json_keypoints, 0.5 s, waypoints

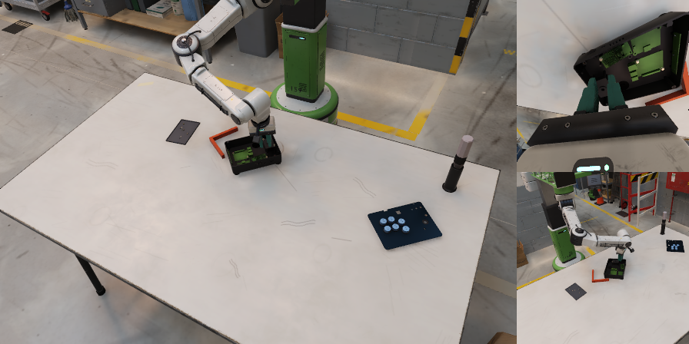R 701 201 856, -17 -3 -99, 49 -87 -5, 21. Base. Camera 1657 813 1897, -57 -39 -73, -49 87 -9
{"arm": {"points": [721.0, 204.4, 974.5, 691.1, 218.2, 857.4, 711.0, 182.9, 855.2]}, "base": [0.0, 0.0, 0.000]}

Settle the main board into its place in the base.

{"arm": {"points": [742.0, 184.5, 976.1, 722.1, 198.7, 856.4, 757.9, 169.8, 855.8]}, "base": [0.0, -0.1, 0.000]}
